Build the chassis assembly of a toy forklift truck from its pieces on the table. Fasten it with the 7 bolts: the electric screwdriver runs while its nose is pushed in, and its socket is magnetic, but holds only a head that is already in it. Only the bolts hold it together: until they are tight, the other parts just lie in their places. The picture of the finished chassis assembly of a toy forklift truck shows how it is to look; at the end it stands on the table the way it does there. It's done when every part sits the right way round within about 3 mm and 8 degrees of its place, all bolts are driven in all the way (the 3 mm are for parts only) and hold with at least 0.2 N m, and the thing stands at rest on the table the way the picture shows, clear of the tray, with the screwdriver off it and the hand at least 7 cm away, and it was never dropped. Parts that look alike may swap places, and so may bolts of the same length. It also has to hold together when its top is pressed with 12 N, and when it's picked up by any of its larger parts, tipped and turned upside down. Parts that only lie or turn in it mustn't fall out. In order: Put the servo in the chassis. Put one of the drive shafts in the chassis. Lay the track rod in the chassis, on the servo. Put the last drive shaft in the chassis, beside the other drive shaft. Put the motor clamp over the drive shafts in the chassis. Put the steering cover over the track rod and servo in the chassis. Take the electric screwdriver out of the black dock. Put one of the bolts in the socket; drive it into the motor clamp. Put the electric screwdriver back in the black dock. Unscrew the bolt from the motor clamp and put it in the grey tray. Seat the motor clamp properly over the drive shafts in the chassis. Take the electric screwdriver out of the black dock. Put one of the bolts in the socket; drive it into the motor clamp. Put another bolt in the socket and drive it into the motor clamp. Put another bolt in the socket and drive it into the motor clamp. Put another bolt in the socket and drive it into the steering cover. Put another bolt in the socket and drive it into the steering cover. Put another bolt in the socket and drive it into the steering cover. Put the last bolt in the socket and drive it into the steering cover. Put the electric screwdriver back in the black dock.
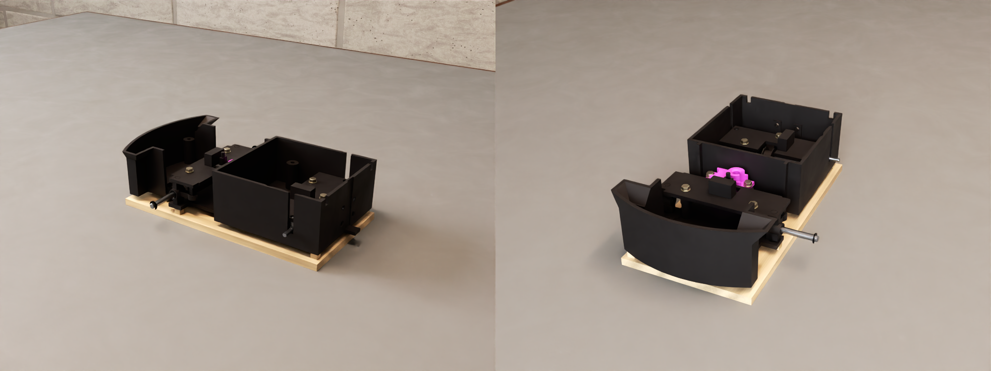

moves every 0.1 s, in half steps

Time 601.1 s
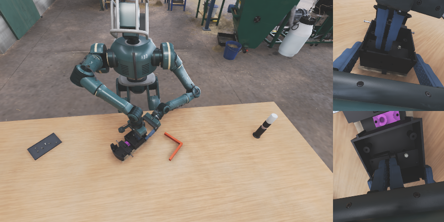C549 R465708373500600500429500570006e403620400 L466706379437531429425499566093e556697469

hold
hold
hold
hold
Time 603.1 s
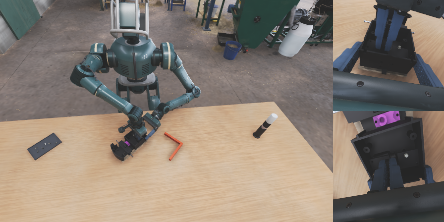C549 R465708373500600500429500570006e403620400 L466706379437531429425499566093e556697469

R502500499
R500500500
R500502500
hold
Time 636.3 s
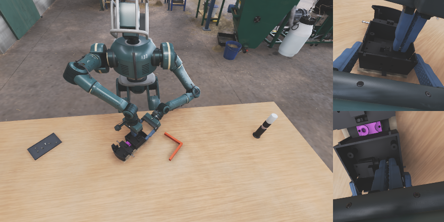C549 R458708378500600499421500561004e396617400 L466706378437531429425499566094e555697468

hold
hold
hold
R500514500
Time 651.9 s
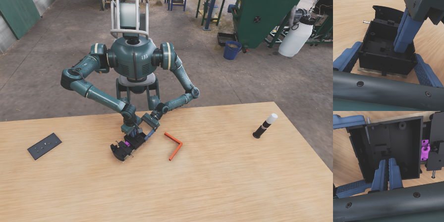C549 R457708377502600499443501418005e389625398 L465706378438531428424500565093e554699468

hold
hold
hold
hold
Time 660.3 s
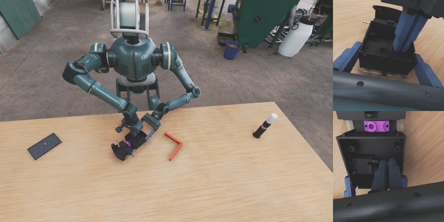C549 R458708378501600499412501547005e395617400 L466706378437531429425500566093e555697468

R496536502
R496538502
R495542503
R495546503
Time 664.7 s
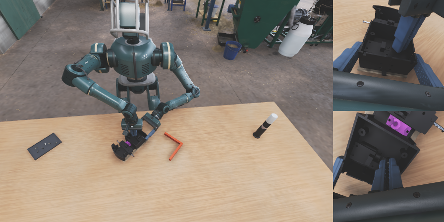C549 R458708378502600499400502497005e393620399 L467706379438531428424499565093e555698469

hold
hold
hold
hold
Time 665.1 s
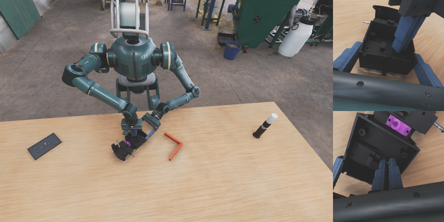C549 R458708378502600499400502497005e393620399 L467706379438531428424499565093e555698469

hold
hold
hold
hold
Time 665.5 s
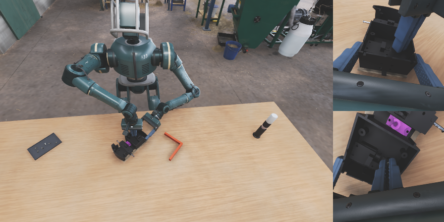C549 R458708378502600499400502497005e393620399 L467706379438531428424499565093e555698469

hold
hold
hold
hold
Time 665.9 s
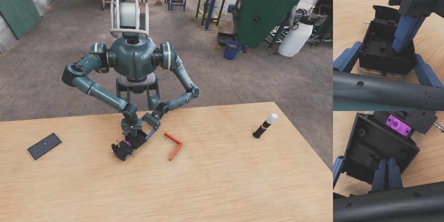C549 R458708378502600499400502497005e393620399 L467706379438531428424499565093e555698469

hold
hold
hold
hold
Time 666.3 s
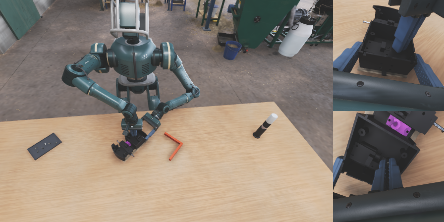C549 R458708378502600499400502497005e393620399 L467706379438531428424499565093e555698469

hold
hold
hold
R495552503504492503500
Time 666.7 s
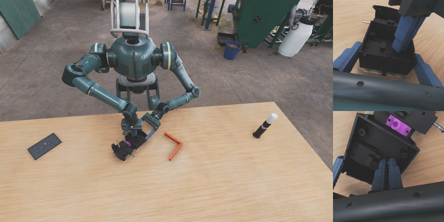C549 R458708378502600499400502496004e393620399 L467706379438531428424499565093e555698469

R495550503502478504500
R495550503502466504500
R495552503502460504500
R495552503504460503500
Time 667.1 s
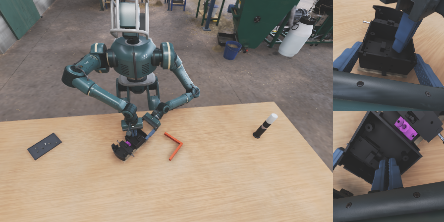C549 R458708378502600498403501477005e393621399 L467706379438531428424499565093e555698469

R495552503504462503500
R495552503504462503500
R495552503502460504500
R493552504502460504500
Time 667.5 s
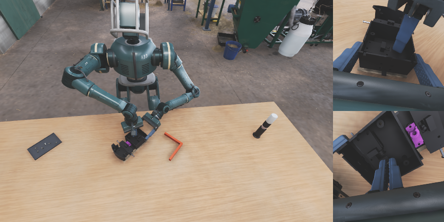C549 R458708378502600499414501449005e392623399 L467706379438531428424499565093e555698469

R493552504502462504500
R493552504502470504500
hold
hold
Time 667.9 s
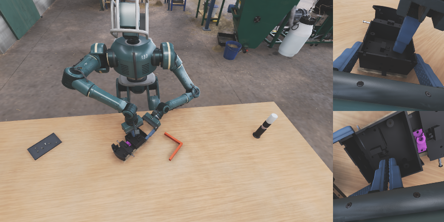C549 R459708378502600498423500436005e392624399 L467706379438531428424499565093e555698469

hold
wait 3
R493552504504496503500
R493552504504494503500
R490552503504494503500
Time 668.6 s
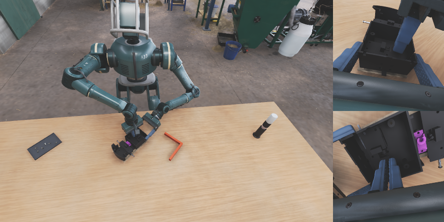C549 R459708378502600499425501434005e391624399 L467706379438531428424499565093e555698469

R490552503504492503500
R490552503503492505500
R490552503503492505500e512518496
R490552503504492503500
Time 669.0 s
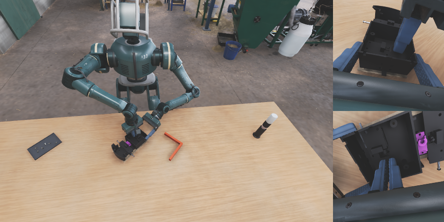C549 R459708378502600499428500430005e392624399 L467706379438531428424499565093e555698469

R492552502504492503500
R492552502502492504500
R492552502502492504500
R492552502502492504500
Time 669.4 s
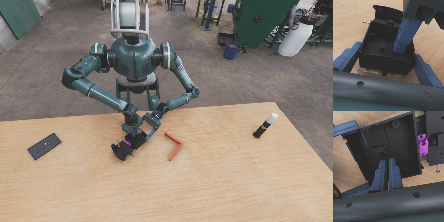C549 R459708378502600499432500426005e392624399 L467706379438531428424499565093e555698469

R492552502502492504500
R492552502502492504500
R492552502504494503500
R492552502504494503500
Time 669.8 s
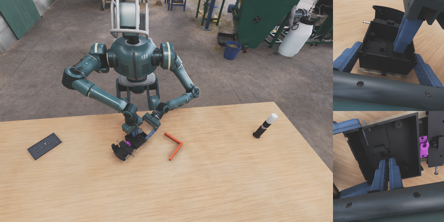C549 R459708378502600499436500423005e392624399 L467706379438531428424499565093e555698469

R492552502502492504500
R492552502502492504500
R492552502502492504500
R492552502504492503500
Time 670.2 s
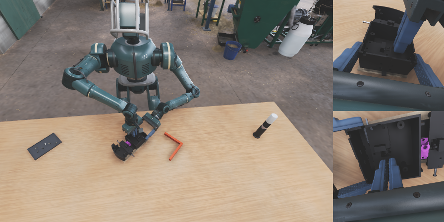C549 R459708378502600499440500420005e392624398 L467706379438531428424499565093e555698469

R492552502504492503500
R492552502502492504500
R490552503502492504500
R490552503504492503500
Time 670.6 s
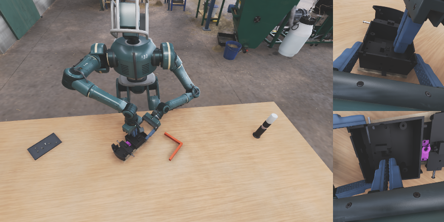C549 R459708378502600499444500417005e391624398 L467706379438531428424499565093e555698469

R490552503504492503500
hold
hold
hold
hold
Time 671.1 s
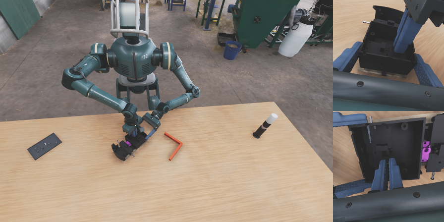C549 R459708378502600499447500415005e391625398 L467706379438531428424500565093e555699469

hold
hold
hold
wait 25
R490552503503496505500
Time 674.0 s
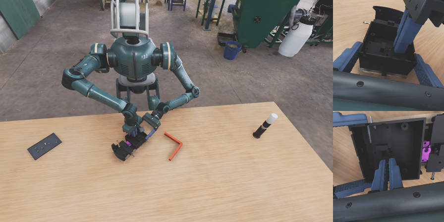C549 R459708378503600499447500415005e391625398 L467706379438531428424500565093e555699469

R490552503503494505500
R490552503503492505500
R490552503504492503500
R490552503504492503500
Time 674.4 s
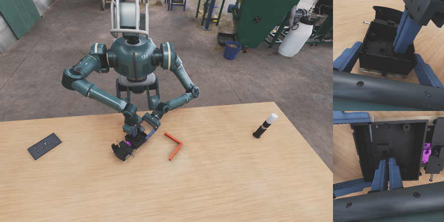C549 R459708378502600499451500413005e391625398 L467706379438531428424500565093e555699469

R490552503503492505500
R490552503503492505500
R490552503502492504500
R490552503504492503500
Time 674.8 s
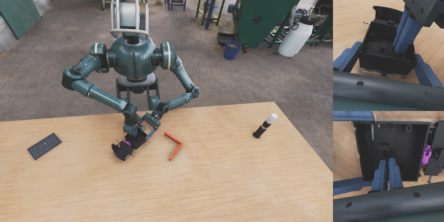C549 R459708378502600498456500410005e391625398 L467706379438531428424500565093e555699469

R490552503505492504500
R492552502503492505500
R492552502503492505500
R492552502504492503500
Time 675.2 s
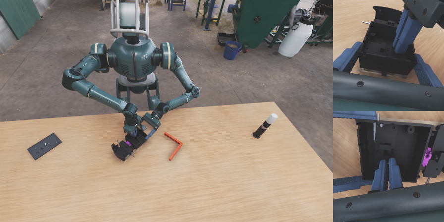C549 R459708378502600499461500408005e391625398 L467706379438531428424500565093e555699469

R492552502504492503500
R490552503502492504500
R490552503503492505500
R490552503503492505500
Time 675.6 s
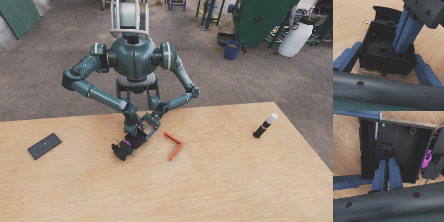C549 R459708378502600499466500406005e391625398 L467706379438531428424500565093e555699469

R490552503502492504500
hold
R490552503505498504500
hold
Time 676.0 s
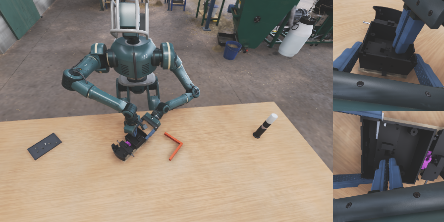C549 R459708378502600499469500405005e391626398 L467706379438531428424500565093e555699469

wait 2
R490552503503498505500
R490552503503486505500
R490552503502474504500
R490552503502468504500
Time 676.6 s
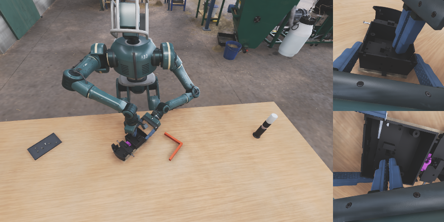C549 R459708378502600499475499403005e390626398 L467706379438531428424500565093e555699469

R492552502503466505500
R491552500505466504500
R491554500505466504500
R491554500502466504500
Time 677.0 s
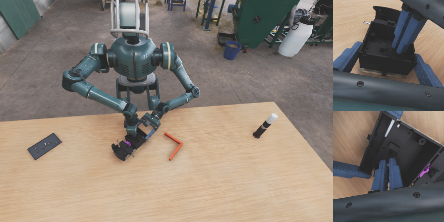C549 R459708378502600499500499400005e390627398 L467706379438531428424500565093e555699469

R491554500502470504500
R491554500502480504500
Re510518497
hold
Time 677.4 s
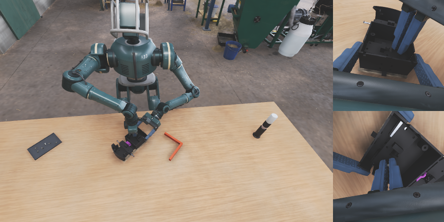C549 R459708378503600499517499402005e390627398 L467706379438531428424500565093e555699469

hold
hold
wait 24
R491550500
R491544500
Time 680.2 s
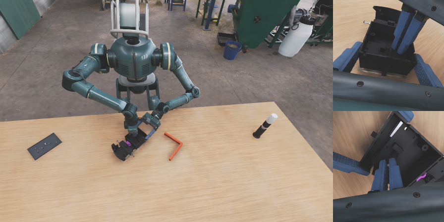C549 R459708378502600499517499402005e390627398 L467706379438531428424500565093e555699469

R491536500
R491528500
R491518500
R493510499
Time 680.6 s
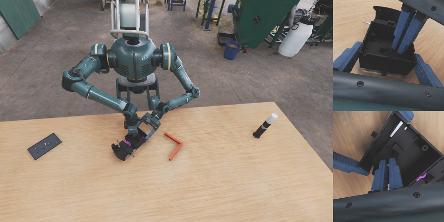C549 R459708378502600500518499402005e390627398 L467706379438531428424500565093e555699469

R493504499
R495502498
R497502499
R499500498
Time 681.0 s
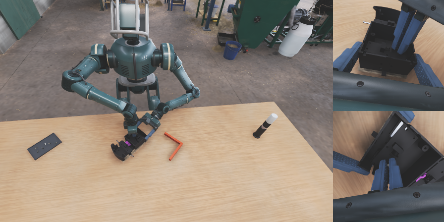C549 R458708378502600500517500402005e390627398 L466706379437531428425499566093e555699468

hold
hold
hold
hold
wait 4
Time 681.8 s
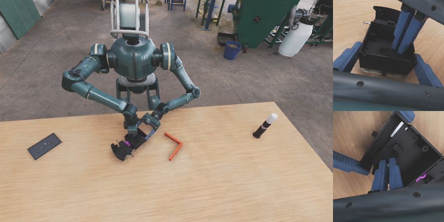C549 R458708378501600500517500402005e390627398 L466706378437531429425499566093e555698468

R499500498499500503515
R499500498499500503506
hold
R501502502500516500500
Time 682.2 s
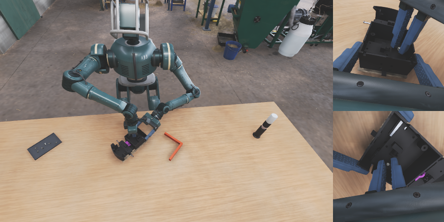C549 R458707378500600500517500402011e391626398 L466706379437531429425500566093e555698468

R501502502500542500500
R500502500500566500500
R502500499500584500500
R500500500500592500500
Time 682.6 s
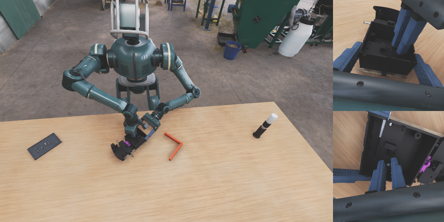C549 R458707378500600500472500404011e391625398 L466706379437531429425500566093e555698468

R500502500500596500500e508482503
R500502500500598500500
R500500500500598500500
R500500500500596500500
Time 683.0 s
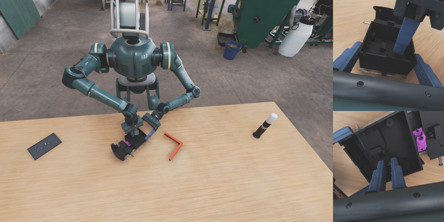C549 R458708378500600500415500447011e393622399 L466706379437531429425500566093e555697468

R500500500500596500500
R500500500500596500500e513480507
R500500500500596500500
R500500500500596500500
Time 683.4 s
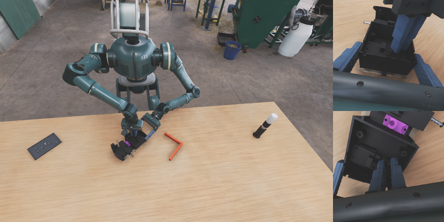C549 R458707378500600500401500516011e395618400 L466706379437531429425500566093e555698468

R501502502500596500500
R500502500500596500500e508492503
R500500500501596502500e504498500
R500500500501586502500
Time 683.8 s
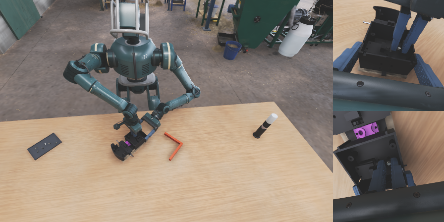C549 R458708378500600500436500577011e397616401 L466706379437531429425500566093e555697468

R500500500500568500500
R502500499500542500500
R502500499500518500500
hold
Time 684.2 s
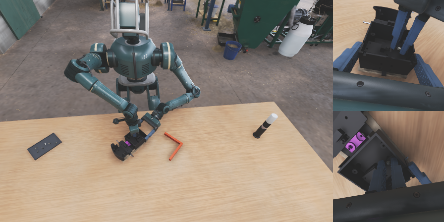C549 R458708378500600500466499594011e398614402 L466706379437531429425500566093e555697468

hold
hold
hold
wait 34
R500502500
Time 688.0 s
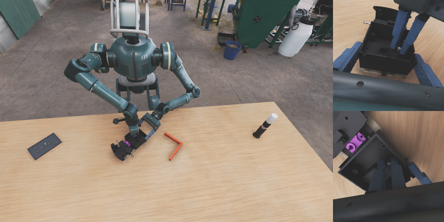C549 R458708378500600500466500594011e398614401 L466706378437531429425500566093e555697468

R500504500
hold
R500502500
hold
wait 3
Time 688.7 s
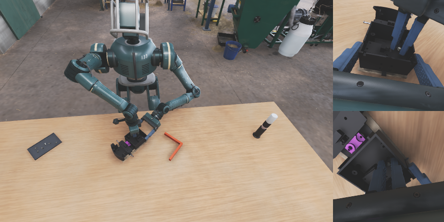C549 R458708378500600500466500594011e398615401 L466706378437531429425500566093e555697468

R500500500500500500489
hold
hold
hold
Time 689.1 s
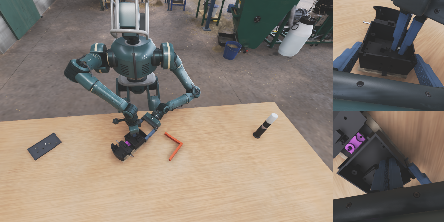C549 R458708378500600500466500594006e398615401 L466706378437531429425500566093e555697468

R500500500500494500500
R500500500500472500500
R500500500500446500500
R500500500500424500500
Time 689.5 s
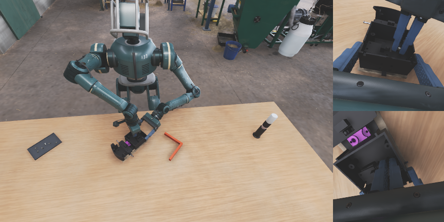C549 R458708378500600500441500581006e397616401 L466706378437531429425500566093e555697468

R500500500500410500500
R500500500500404500500
R502500499502404499500
R502500499502402499500
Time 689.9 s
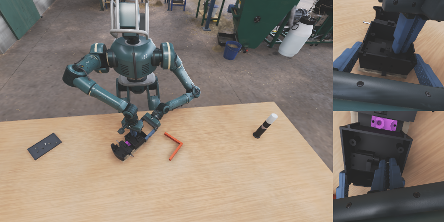C549 R458708378499600500403499522006e394620400 L466706378437531429425500566093e555697468

R502500499500402500500
R502500499499404498500
R502498499502402499500
R502500499502402499500e495510498
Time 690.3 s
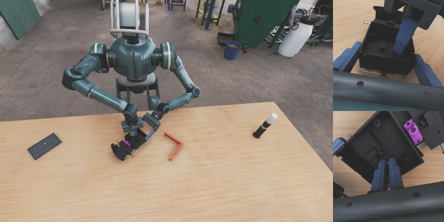C549 R458708378500600500408500460006e392624398 L466706378437531429425500566093e555697468

R502500499502404499500
R502500499502404499500
R502500499502402499500
R503500501500402500500
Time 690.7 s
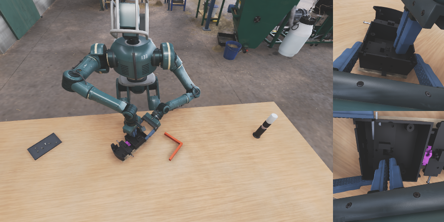C549 R458708378500600500457500410006e390626398 L466706378437531429425500566093e555698468

R503500501500408500500
R503500501502424499500
R503500501502442499514
R503500501500470500505
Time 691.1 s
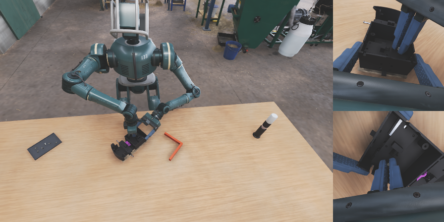C549 R458708378501600500516500401010e389629398 L466706378437531429425500566093e556697468

hold
hold
R500502500500508500500
R500502500500528500500e505490502
